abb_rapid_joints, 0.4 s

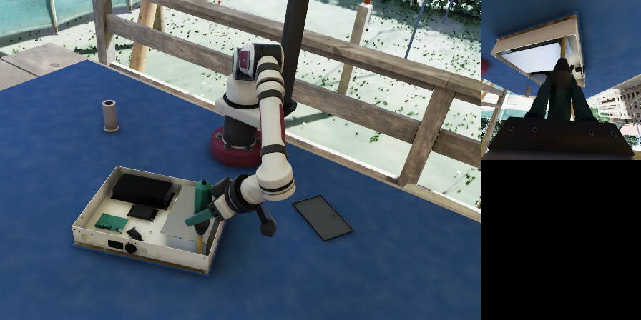R joints -37 59 57 -68 113 97, 425 161 137, -3 -67 -75, 100 -2 -2, 34. Camera 969 546 768, -71 -39 -58, -54 84 9
MoveAbsJ [-36.7,59.5,57.0,-67.7,112.9,97.5], vmax, fine, tool0;
g_MoveTo 33.8;

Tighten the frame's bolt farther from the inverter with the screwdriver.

MoveAbsJ [-36.7,59.4,56.8,-68.4,113.9,96.7], vmax, fine, tool0;
g_MoveTo 0.0;
